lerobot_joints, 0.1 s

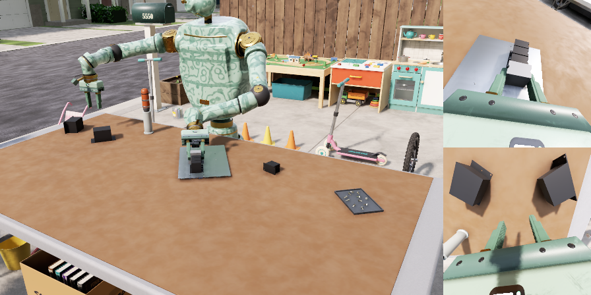R joints 83 57 -73 87 117 -112 -123, 540 -380 131, 0 0 -100, 13 -99 0, 50. L joints 60 34 -78 88 28 -101 -48, 630 288 34, 70 51 -50, 59 -80 1, 41. Torso joints 269. Base. Camera 1813 1189 662, -78 -51 -37, -54 84 -3
{"right_j1.pos": 82.6, "right_j2.pos": 57.3, "right_j3.pos": -72.6, "right_j4.pos": 86.5, "right_j5.pos": 116.8, "right_j6.pos": -111.6, "right_j7.pos": -123.3, "right_grip.pos": 45, "left_j1.pos": 60.2, "left_j2.pos": 33.8, "left_j3.pos": -77.5, "left_j4.pos": 87.6, "left_j5.pos": 28.1, "left_j6.pos": -101.0, "left_j7.pos": -47.7, "left_grip.pos": 38, "t1.pos": 268.8, "forward.pos": 0.0, "left.pos": 0.0, "turn_left.pos": 0.0}

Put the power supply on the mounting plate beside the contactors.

{"right_j1.pos": 82.6, "right_j2.pos": 57.3, "right_j3.pos": -72.6, "right_j4.pos": 86.5, "right_j5.pos": 116.8, "right_j6.pos": -111.6, "right_j7.pos": -123.2, "right_grip.pos": 45, "left_j1.pos": 59.0, "left_j2.pos": 33.6, "left_j3.pos": -75.8, "left_j4.pos": 87.6, "left_j5.pos": 27.1, "left_j6.pos": -100.9, "left_j7.pos": -48.8, "left_grip.pos": 28, "t1.pos": 268.9, "forward.pos": 0.0, "left.pos": 0.0, "turn_left.pos": 0.0}
